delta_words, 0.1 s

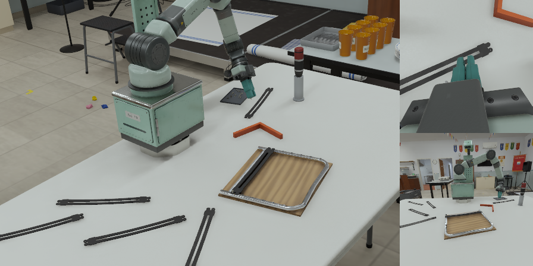R 136 942 2053, 25 78 -58, -61 -33 -72, 6. Camera 1006, -4 47 88, 100 8 0

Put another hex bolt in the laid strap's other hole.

R right 24 up 4 near 42 tipnear 4 ccw 8 tipleft 11 close 3
